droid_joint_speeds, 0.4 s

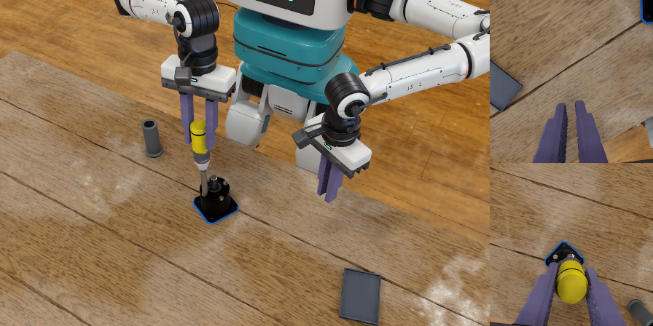R joints 94 0 -72 67 81 -104 57, 521 36 244, 12 2 -99, 14 -99 -1, 34. L joints 114 57 -117 107 101 -80 -159, 444 291 148, 0 0 -100, -42 -91 0, 12. Torso joints 321. Base. Camera 1085 457 945, -58 -33 -74, -49 87 0

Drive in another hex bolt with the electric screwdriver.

[-0.01, 0.02, 0.01, 0.03, 0.00, -0.01, 0.00, 0.81, 0.00, 0.00, 0.00, 0.00, 0.00, 0.00, 0.00, 0.91, 0.000, 0.000, 0.000, 0.000]
